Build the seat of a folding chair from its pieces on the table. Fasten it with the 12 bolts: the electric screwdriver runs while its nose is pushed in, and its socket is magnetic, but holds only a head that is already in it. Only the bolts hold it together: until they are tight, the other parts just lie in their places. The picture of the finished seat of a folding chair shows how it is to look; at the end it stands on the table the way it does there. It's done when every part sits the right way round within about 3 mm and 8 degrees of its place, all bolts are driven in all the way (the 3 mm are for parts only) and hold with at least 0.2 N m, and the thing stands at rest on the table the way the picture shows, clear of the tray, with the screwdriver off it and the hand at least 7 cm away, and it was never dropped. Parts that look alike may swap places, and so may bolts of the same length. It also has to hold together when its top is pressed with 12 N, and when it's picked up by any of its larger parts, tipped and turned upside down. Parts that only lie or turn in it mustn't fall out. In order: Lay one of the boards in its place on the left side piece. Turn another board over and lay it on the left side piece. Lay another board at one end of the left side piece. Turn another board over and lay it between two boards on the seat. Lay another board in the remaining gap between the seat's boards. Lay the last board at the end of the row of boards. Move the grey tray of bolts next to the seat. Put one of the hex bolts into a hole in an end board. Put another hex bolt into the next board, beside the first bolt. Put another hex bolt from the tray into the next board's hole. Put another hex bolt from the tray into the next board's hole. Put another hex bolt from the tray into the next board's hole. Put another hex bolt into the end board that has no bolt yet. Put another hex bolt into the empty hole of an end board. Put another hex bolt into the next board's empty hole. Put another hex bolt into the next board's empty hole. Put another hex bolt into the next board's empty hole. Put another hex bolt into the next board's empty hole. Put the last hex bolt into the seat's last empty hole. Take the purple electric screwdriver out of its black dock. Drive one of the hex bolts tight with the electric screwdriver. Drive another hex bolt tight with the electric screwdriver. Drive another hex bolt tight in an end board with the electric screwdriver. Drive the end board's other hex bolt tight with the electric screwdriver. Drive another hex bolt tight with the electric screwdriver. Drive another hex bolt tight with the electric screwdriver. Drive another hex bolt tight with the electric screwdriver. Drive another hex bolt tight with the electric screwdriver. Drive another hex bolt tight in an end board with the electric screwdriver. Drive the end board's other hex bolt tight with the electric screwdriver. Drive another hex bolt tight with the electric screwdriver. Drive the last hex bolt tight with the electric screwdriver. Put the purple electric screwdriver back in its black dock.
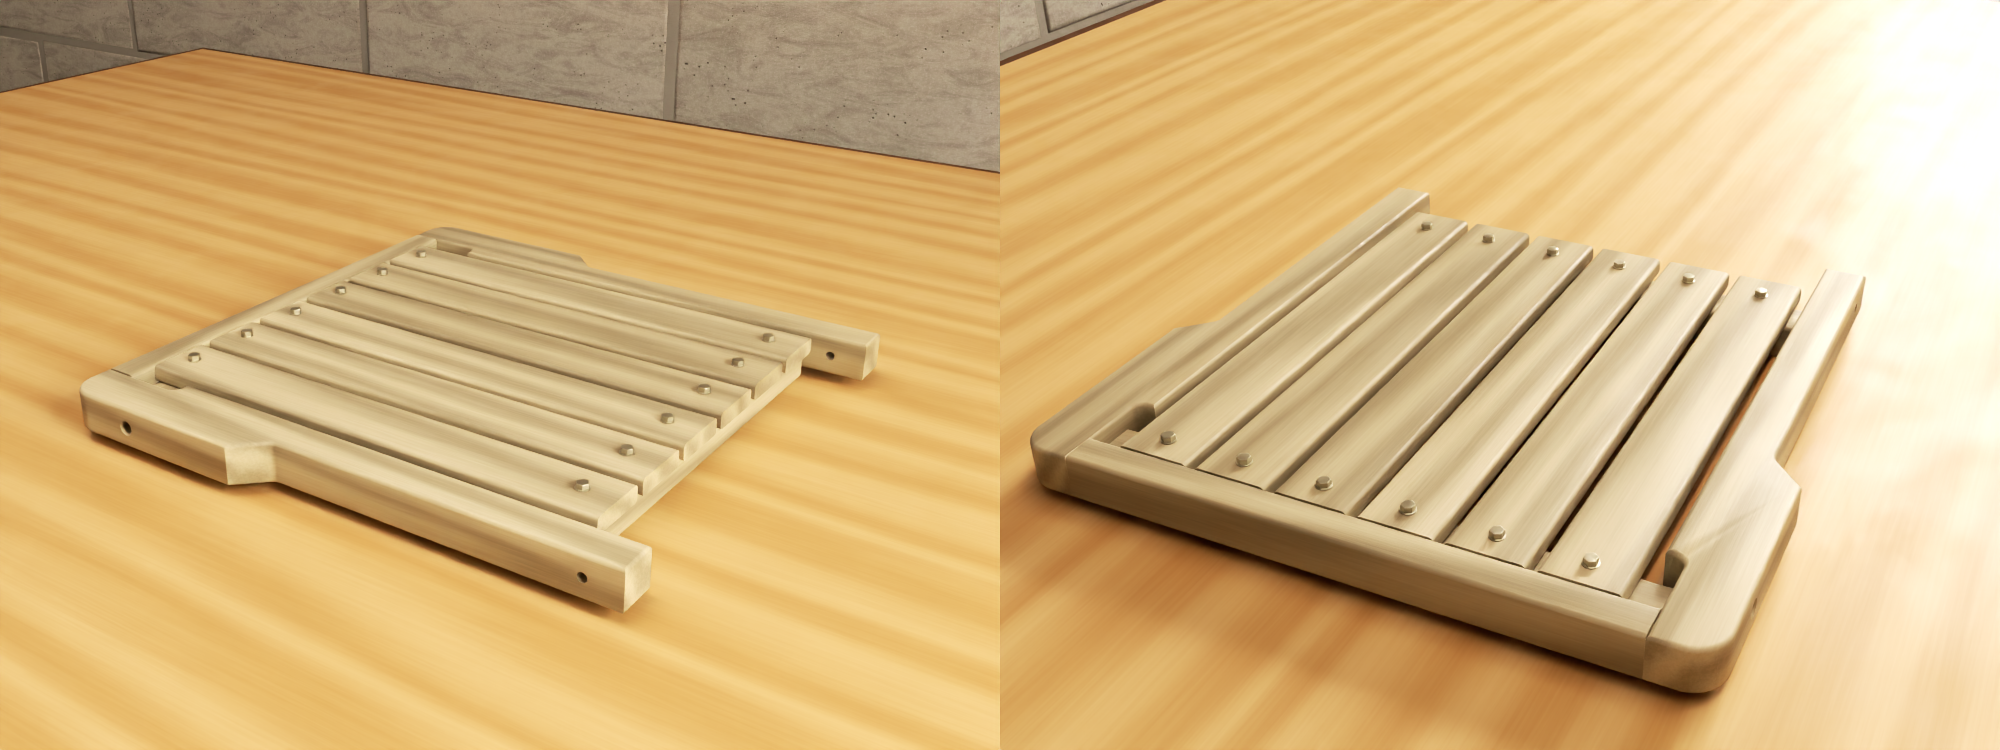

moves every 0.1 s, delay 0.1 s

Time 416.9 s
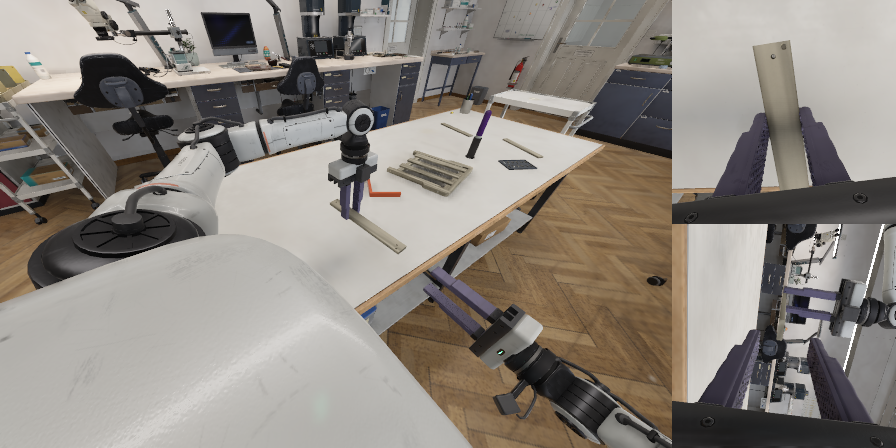C542 R552604319442500581501400501050e599558206 L511605376498600500578502563032e442545349 E555542

L504498497499504500500
L502499498
L501499499500501500500
hold
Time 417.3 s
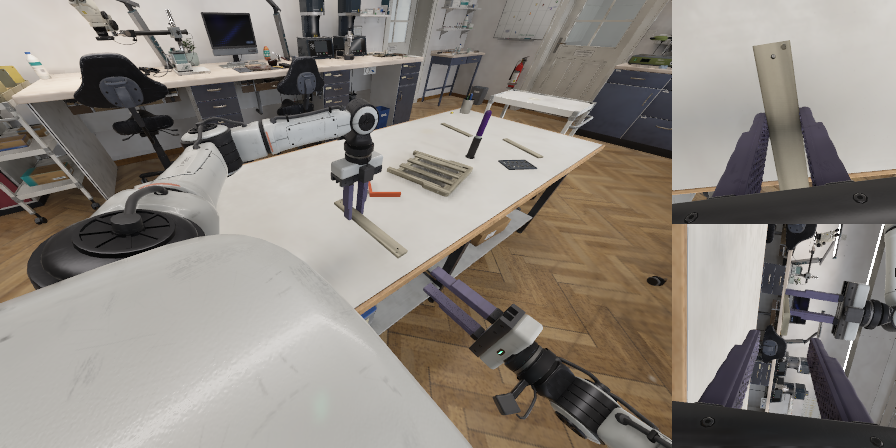C542 R552604319442500581501400501050e599558206 L513604375498600500582502557032e443545349 E555542

hold
hold
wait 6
B503500500
B509500500
